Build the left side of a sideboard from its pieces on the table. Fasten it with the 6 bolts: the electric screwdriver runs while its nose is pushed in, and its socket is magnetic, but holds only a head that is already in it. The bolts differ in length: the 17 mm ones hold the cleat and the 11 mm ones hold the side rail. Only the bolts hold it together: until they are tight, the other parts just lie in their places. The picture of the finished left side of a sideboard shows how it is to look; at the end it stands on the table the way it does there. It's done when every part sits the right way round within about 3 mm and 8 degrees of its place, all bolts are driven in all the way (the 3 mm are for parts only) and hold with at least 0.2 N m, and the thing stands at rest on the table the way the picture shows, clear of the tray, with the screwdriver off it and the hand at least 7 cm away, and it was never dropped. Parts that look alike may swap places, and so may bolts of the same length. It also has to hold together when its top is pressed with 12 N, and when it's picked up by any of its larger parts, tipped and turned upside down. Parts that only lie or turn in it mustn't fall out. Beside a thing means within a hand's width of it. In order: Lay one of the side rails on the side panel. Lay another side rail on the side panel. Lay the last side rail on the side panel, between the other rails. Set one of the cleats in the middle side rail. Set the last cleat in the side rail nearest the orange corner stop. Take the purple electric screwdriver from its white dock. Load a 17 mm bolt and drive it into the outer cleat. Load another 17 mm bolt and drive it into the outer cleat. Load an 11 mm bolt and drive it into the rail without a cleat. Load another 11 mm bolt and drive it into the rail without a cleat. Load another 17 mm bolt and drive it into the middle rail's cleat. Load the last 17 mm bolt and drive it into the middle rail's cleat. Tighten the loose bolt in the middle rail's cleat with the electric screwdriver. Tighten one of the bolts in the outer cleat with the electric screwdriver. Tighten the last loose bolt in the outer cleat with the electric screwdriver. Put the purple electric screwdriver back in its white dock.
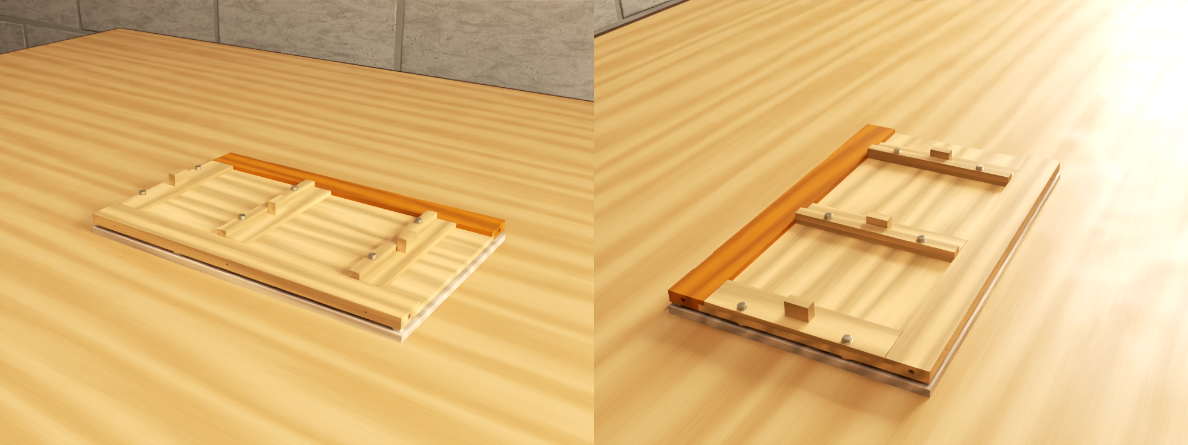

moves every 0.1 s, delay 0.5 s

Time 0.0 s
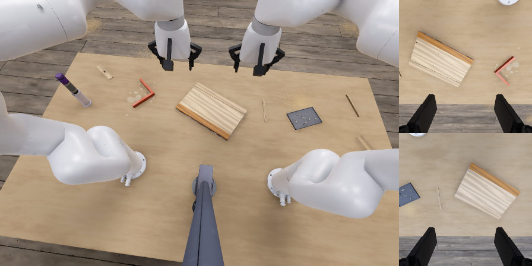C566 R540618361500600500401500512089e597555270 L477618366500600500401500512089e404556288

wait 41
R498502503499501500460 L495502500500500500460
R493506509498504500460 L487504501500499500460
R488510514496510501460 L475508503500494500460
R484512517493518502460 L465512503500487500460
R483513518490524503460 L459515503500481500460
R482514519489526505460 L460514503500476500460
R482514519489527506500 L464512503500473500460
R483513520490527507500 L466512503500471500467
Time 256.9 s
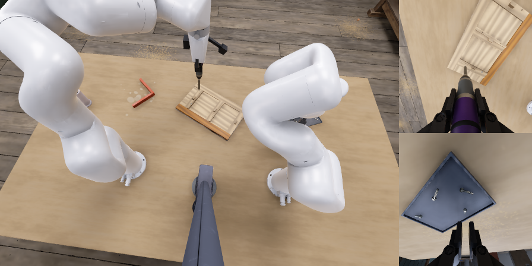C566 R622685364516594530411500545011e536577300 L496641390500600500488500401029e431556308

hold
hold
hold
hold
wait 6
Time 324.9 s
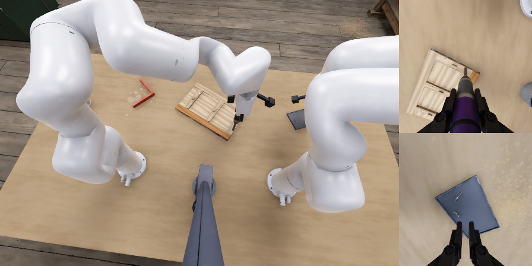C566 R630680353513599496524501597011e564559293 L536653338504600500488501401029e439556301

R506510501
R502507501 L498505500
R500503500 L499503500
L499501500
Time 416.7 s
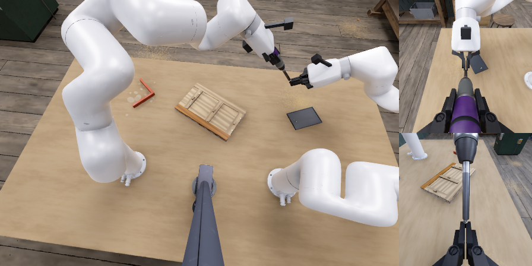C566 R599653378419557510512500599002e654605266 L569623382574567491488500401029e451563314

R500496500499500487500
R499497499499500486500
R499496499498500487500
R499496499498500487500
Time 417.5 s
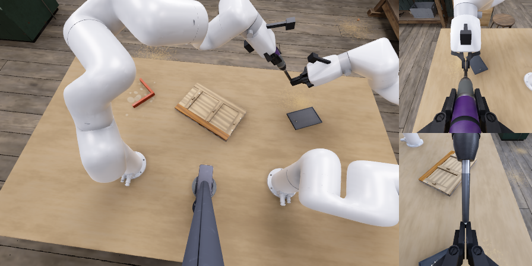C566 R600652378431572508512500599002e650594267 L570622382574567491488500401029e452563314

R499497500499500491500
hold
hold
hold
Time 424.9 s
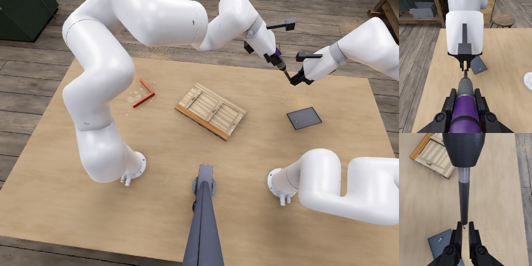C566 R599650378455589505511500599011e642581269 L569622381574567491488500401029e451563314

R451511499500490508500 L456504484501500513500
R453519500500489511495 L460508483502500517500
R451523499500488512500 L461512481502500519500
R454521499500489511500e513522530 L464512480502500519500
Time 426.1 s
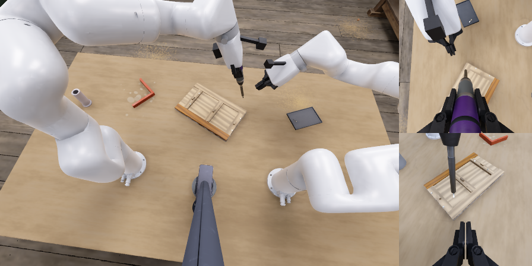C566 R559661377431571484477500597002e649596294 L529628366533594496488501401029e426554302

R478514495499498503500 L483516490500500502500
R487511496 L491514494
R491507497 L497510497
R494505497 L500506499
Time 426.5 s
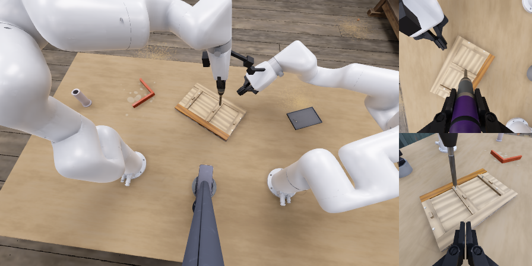C566 R540670375425559470462500593002e647608310 L514634359513599499488500401029e420554299

R498502499501500500500 L501503500
R500500500
L500499500
hold
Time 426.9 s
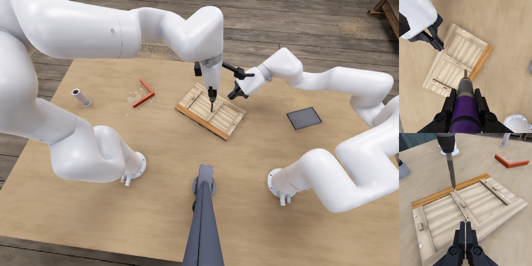C566 R533674374425557467460500592002e645611315 L509640356511599499488500401029e417554298

hold
hold
hold
hold
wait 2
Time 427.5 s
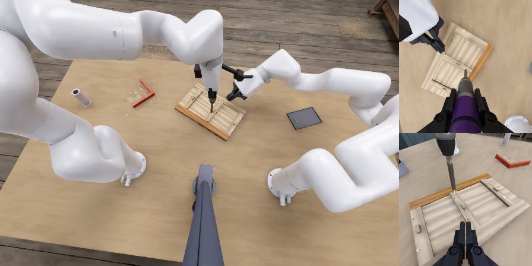C566 R533675373425557468460499592002e645611315 L509641356511599499488500401029e417554298

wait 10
R499500500 L500500500
R495502498 L501503499
R489504495 L501507497
R481508491 L501508497
R476510490 L501507498
R478512490 L501505500
R483511493 L500504499
R490509497 L500502500
R494508497 L500502500
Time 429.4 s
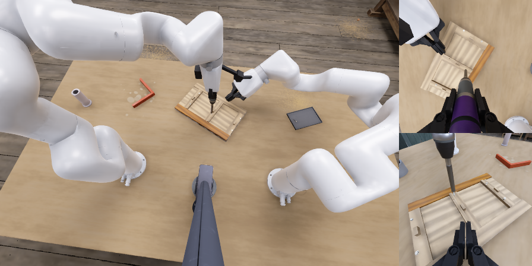C566 R529676372425557468460499592002e644612317 L510643355511599499488500401029e418554298

R498507499
R498506499 L500501500
R500504500
R501504501 L499500500
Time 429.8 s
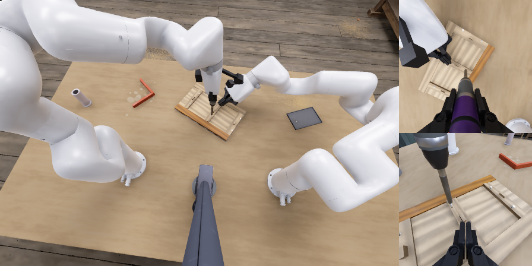C566 R521681369425557468460499592002e642613321 L510645355511599499488500401029e418554298

L499500500
R501502500
L500500501
hold
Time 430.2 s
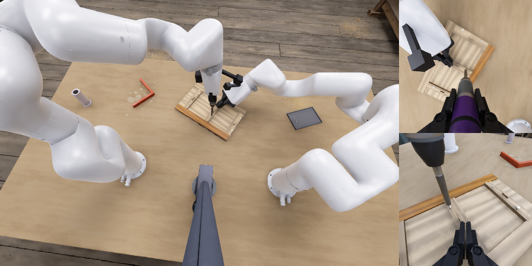C566 R520683368425557468460499592002e641614322 L510646355511599499488500401029e419554298

L499501500
hold
R501501500500500500497 L500501500
R501501500500500500506 L500501500
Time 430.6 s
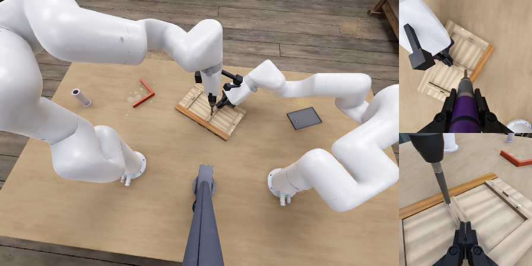C566 R520684368424557468460499592002e641615322 L510646355511599499488500401029e418554298

L500501500
hold
R500501500500500499497
hold
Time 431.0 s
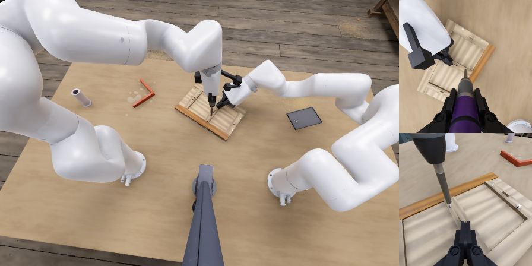C566 R521684368424557468460499592000e641615322 L510647355511599499488500401029e418554298

hold
hold
hold
hold
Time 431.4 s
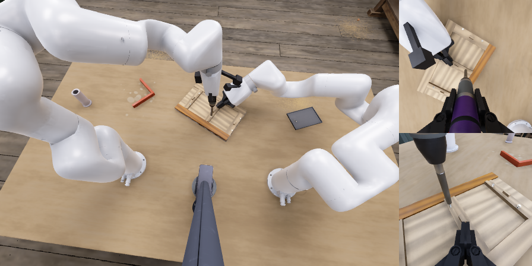C566 R521684368424557468460499592000e641615322 L510647355511599499488500401029e419554298

hold
hold
hold
hold
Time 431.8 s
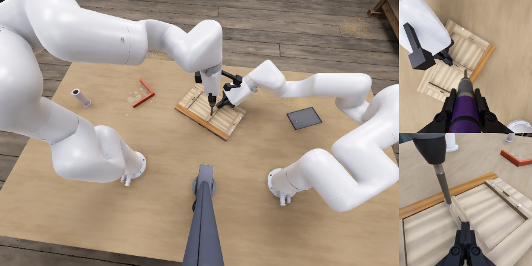C566 R521684368425557468460500592000e641614322 L510647355511599499488500401029e419554298

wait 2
L500499500
L500498500
L500497500
L500496500
hold
L501498500
hold
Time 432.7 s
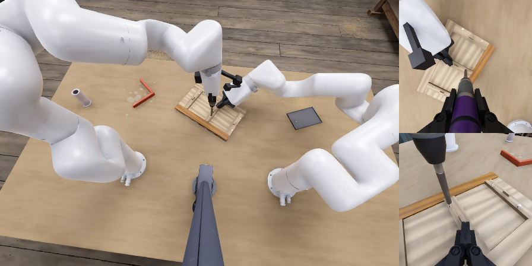C566 R521684368425557468460500592000e641614322 L509647355511599499488500401029e418554298

hold
L500500501
hold
L500501500
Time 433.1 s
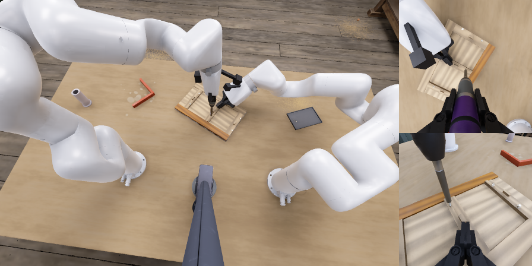C566 R521684368425557468460500592000e641614322 L510646355511599499488500401029e418554298

L500500500
L500501500
hold
L500501499
L500502499
hold
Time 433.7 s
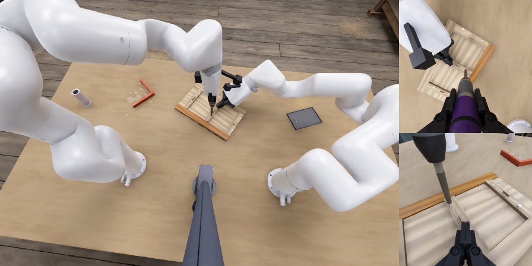C566 R521684368425557468460500592000e641614322 L510647355511599499488500401029e418554298

hold
hold
hold
hold
hold
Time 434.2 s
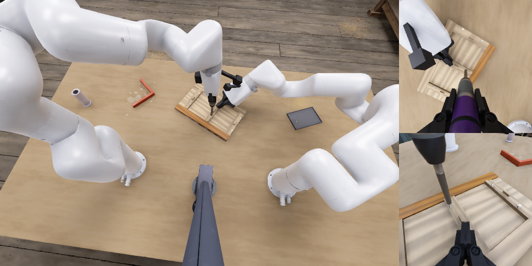C566 R521684368425557468460500592000e641614322 L510647355511599499488501401029e419554298

hold
hold
hold
L499501500
L500500500
L500498500
L500497499
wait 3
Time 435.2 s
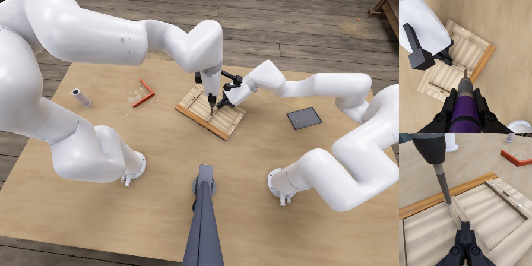C566 R521684368425557468460500592000e641614322 L510647355511599499488500401029e418554298

L500499501
L500500501
hold
L500500500
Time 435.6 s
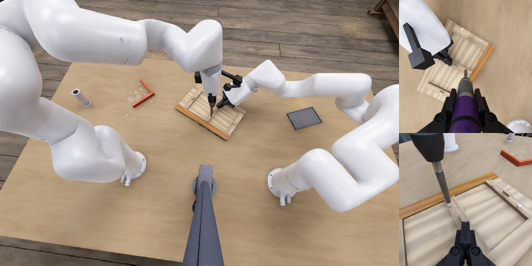C566 R521684368425557468460500592000e641614322 L510646355511599499488500401029e418554298

L500500500
hold
L500501500
L500501499
L500502499
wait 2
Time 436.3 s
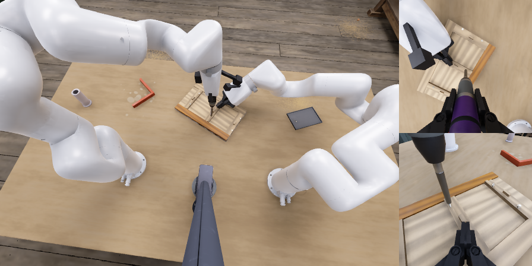C566 R521684368425557468460500592000e641614322 L510647355511599499488500401029e418554298

hold
hold
hold
hold
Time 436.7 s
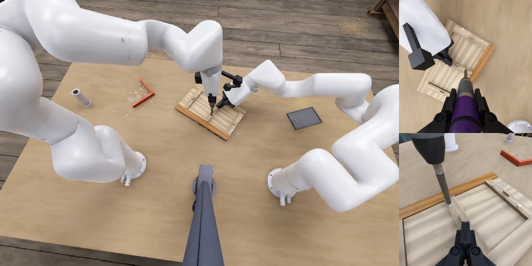C566 R521684368425557468460500592000e641614322 L510647355511599499488501401029e419554298

hold
hold
hold
L500501500
L500499500
L499498500
L499497500
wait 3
L500500500
hold
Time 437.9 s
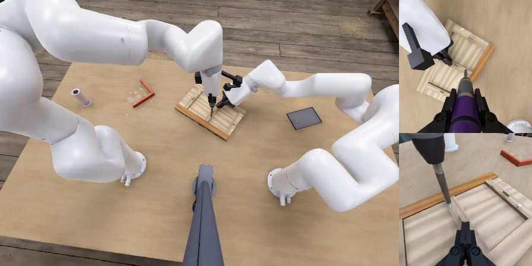C566 R521684368425557468460500592000e641614322 L509647355511599499488500401029e418554298

hold
L501500500
hold
hold
L500500500
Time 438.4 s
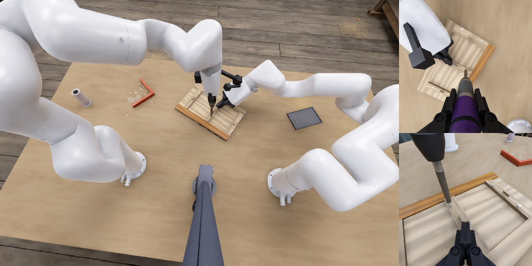C566 R521684368425557468460500592000e641614322 L509646355511599499488500401029e418554298

L500501500
L500502500
hold
hold
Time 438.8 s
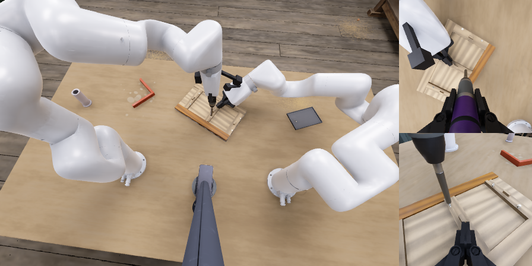C566 R521684368425557468460500592000e641614322 L510647355511599499488500401029e418554298

hold
hold
hold
hold
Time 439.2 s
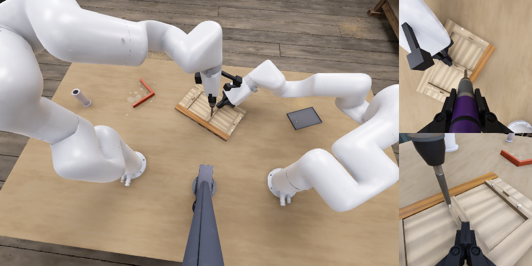C566 R521684368425557468460500592000e641614322 L510648355511599499488500401029e419554298

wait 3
L500500500
R501502500 L499501500
R501503500 L499503500
L499503500
L499504500500500501500
L499504499
L498505499
L498507499
L497507499
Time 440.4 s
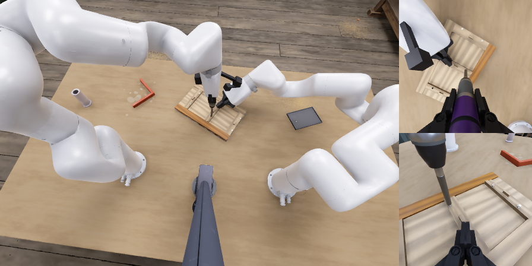C566 R521684368425557468460499592000e641615322 L509649355511599499488500401029e419554298

L497508499
L497508499
hold
hold
